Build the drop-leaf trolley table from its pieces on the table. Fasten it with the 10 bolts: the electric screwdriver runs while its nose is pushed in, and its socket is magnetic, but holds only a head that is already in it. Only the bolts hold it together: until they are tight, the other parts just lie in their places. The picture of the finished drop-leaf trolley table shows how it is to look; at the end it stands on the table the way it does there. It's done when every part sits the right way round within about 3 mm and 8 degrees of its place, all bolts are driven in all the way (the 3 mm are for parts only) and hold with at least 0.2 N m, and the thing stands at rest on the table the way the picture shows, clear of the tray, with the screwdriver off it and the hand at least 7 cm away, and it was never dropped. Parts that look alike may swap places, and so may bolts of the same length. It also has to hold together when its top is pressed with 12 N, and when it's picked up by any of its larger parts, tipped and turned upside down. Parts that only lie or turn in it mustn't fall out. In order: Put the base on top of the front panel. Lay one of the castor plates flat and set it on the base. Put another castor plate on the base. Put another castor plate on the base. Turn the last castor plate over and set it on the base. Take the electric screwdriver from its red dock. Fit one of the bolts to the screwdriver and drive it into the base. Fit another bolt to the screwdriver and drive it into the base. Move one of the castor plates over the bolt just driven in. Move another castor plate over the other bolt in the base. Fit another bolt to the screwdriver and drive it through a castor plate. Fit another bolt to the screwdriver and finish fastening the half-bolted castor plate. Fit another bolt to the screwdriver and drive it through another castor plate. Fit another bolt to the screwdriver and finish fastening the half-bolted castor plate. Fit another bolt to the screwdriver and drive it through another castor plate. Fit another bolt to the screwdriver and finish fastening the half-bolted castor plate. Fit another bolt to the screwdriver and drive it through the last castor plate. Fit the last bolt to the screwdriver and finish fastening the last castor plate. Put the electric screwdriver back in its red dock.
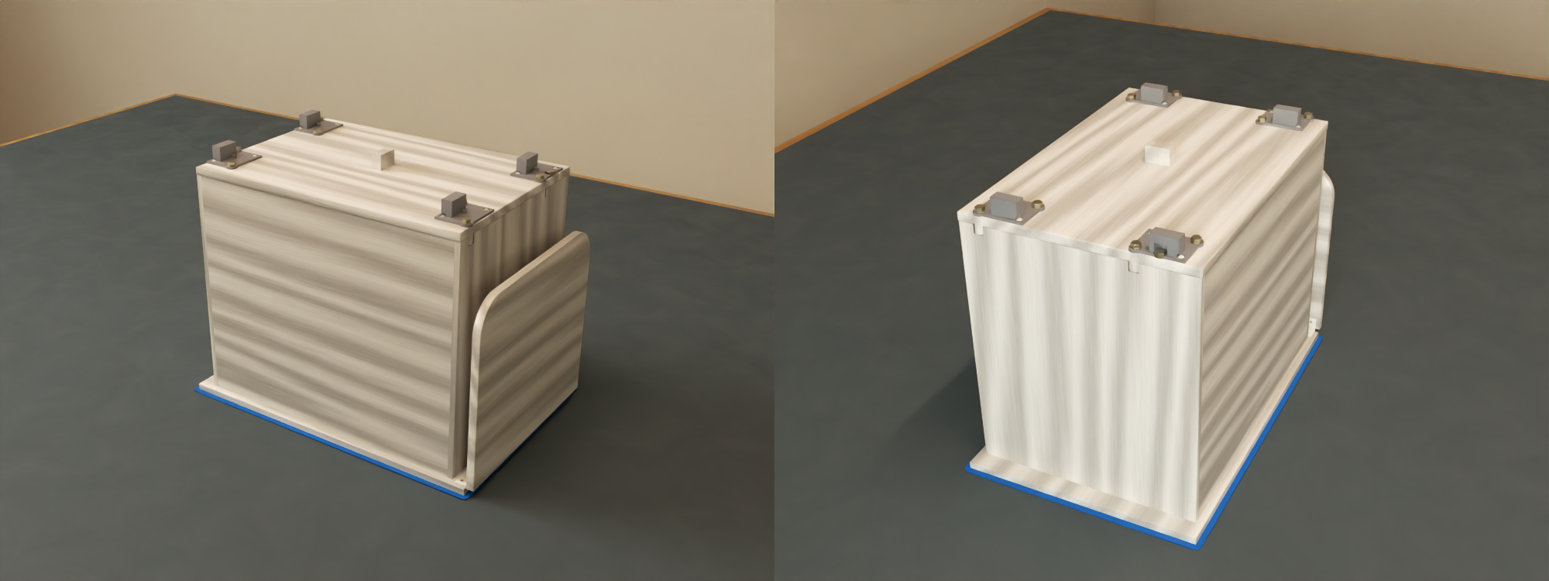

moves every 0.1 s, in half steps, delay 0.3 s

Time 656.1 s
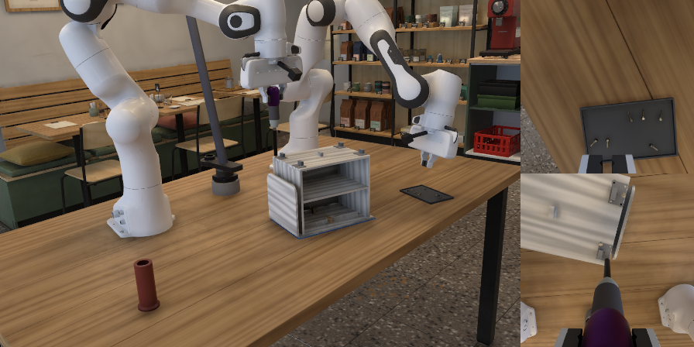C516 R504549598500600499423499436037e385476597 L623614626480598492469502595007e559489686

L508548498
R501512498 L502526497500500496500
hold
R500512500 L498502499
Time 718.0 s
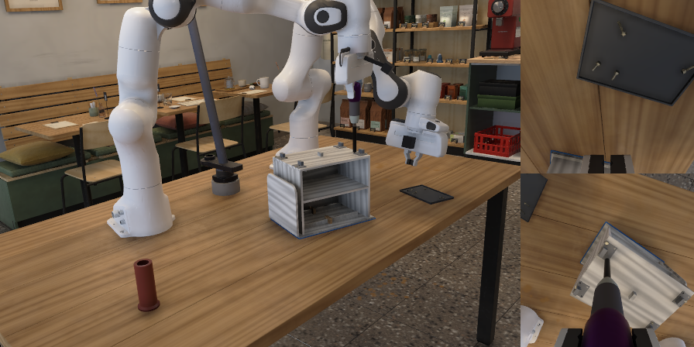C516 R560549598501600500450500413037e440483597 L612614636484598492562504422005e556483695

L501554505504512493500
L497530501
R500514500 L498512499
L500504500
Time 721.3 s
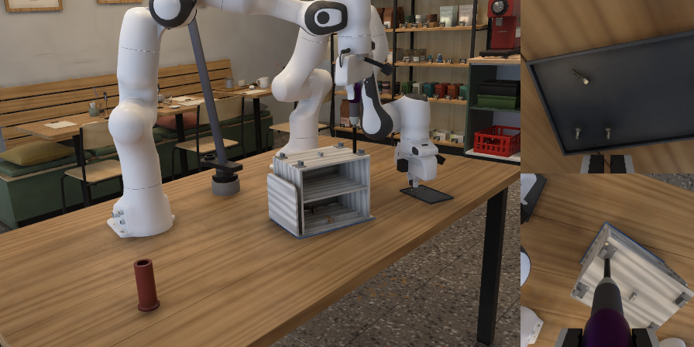C516 R561550598500600500450500413037e441483598 L614632638500600500526500404005e562491684

hold
hold
hold
hold
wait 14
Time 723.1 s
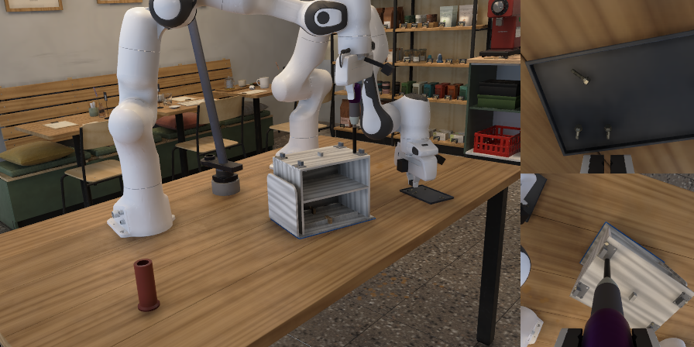C516 R561550598500600500450500413037e441483598 L614632638500600500526500404005e562491684

hold
L500500500499500502500
R498506499 L498504499497500510500
R498498499 L498510499494498518500
R500494500 L498514499491498527500
R500490500 L498514499490498533500
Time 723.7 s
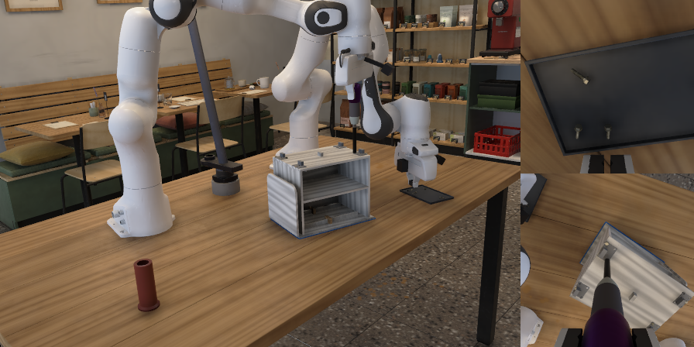C516 R561550598501600500450500413037e441483598 L614632638499600500526500404005e562491684

R500478500 L498516499491496532500
R500464500 L497518498492498525500
R500464500 L498516499495498516500
R500474500 L502510501
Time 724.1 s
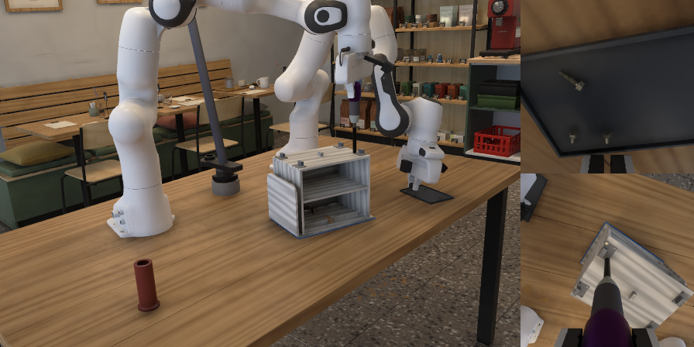C516 R560549598501600500450500413037e440483597 L614635638479598494528500404005e569493687

R500484500 L506506501
L511502502501500498500
L509502501503500490500
L504504500506500478500
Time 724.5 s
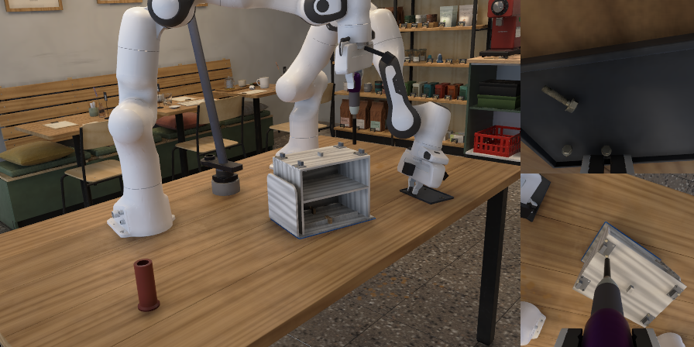C516 R560542598501600499450500413037e440482597 L614638638470595491529500404005e575496688

L499504502508500470500
L497504501509500468500
L498502499509502473500
L498502499507502476500
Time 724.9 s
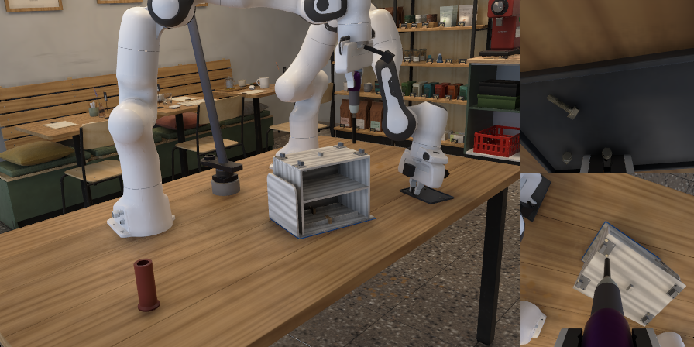C516 R560542598500600499450500413037e440482597 L615638638480598494529500404005e573496686

L500502500505500484500
L498502499
hold
hold
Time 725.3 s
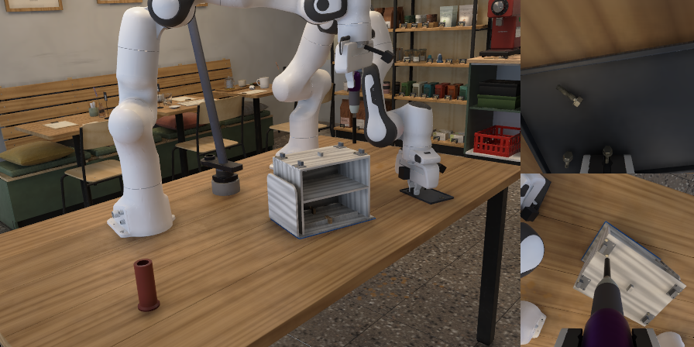C516 R560542598501600499450500413037e440482597 L615638638498600499528500404005e567495681

hold
L500500500500500500495
hold
hold
hold
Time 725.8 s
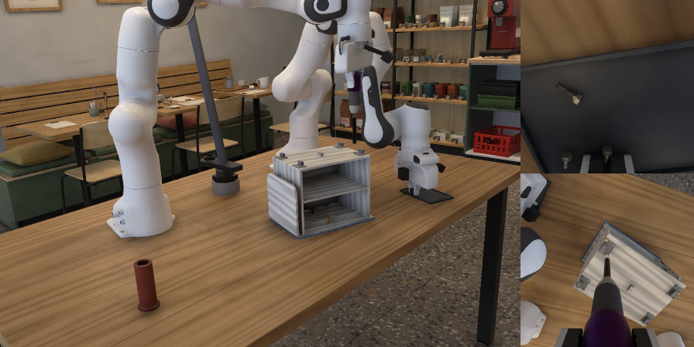C516 R560542598501600499450500413037e440482597 L615639638500600500529500404005e566496680

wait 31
R500494500 L499494502
R498484499 L499480502
R491470499500496500500 L498458499499498502500
R478454498500486500500 L494430494498494503500
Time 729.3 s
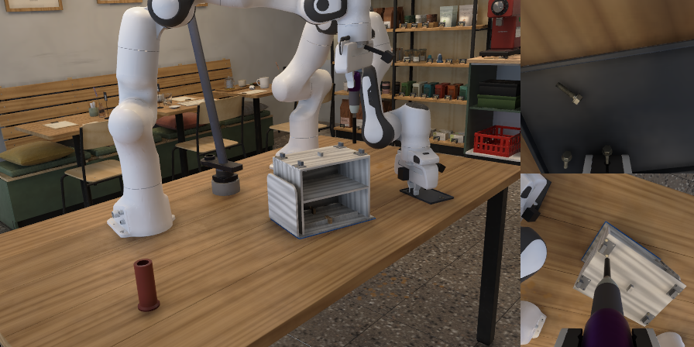C516 R560542598501600499450500413037e440482597 L615639638500600500529500404002e566496680

R461442495500474500500 L486414489498478508500
R444442493500460500500 L472412481496456519500
R432446493500452500500 L458426477494438529500
R427448494500450500500 L450440475496426535500
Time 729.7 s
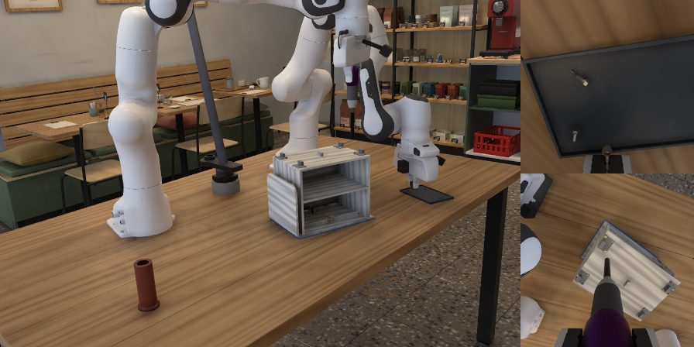C516 R558537598500600499454500411037e438481597 L614630638499600499531499405002e562490685

R431452494500456500500 L444452474500422539500
R445466495500466500500 L443456471505422542500
R463484496499478502500 L444456469509424545500
R482502499499488502500 L445456467512424547500
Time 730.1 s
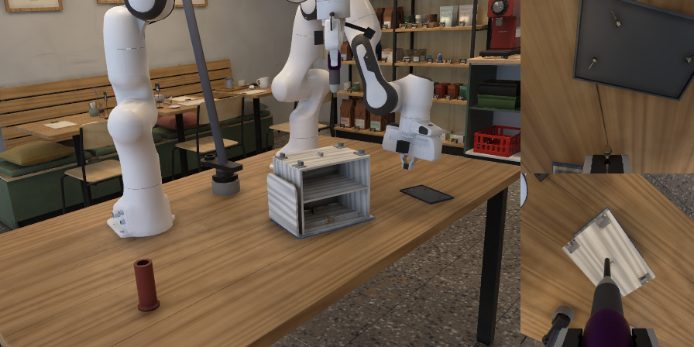C516 R545525596501600500486500401037e424476596 L607614633484598492567505426002e554483695

R493510500 L445456467517426550500
R497508501502498501500 L445456467521430552500
L445454467525434552500
R500498500500500500500 L447454468529436554500
